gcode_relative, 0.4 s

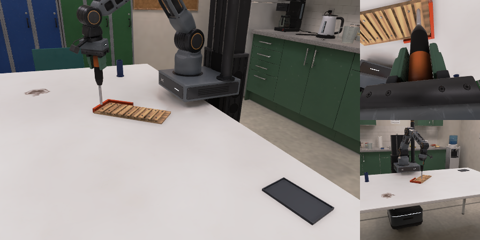R 526 95 212, -10 -11 -99, 73 -68 0, 33. Base. Camera 726 1208 469, -42 -81 -41, -89 45 3

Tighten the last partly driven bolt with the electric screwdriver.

G91 G1 X-1.5 Y-1.7 Z-5.7 A0.0 B0.0 C-2.3 S0.1
